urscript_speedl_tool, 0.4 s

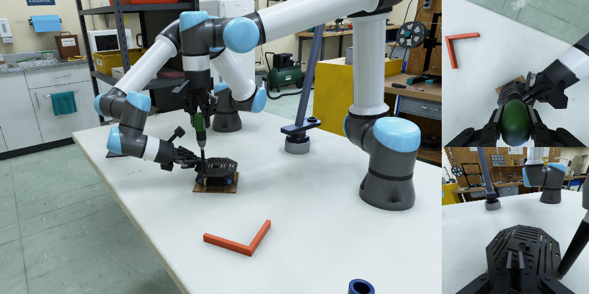R -92 454 979, 88 41 23, 23 5 -97, 8. L -75 291 916, -1 100 0, -82 -1 58, 36. Camera 1295, -2 38 92, 100 5 0

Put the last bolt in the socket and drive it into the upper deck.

speedl(in_tool([0.000, 0.000, 0.000, 0.00, 0.00, 0.00]), a=5) # right
rq_move(228) # right
speedl(in_tool([-0.002, 0.000, -0.008, 0.00, 0.00, 0.00]), a=5) # left
rq_move(176) # left
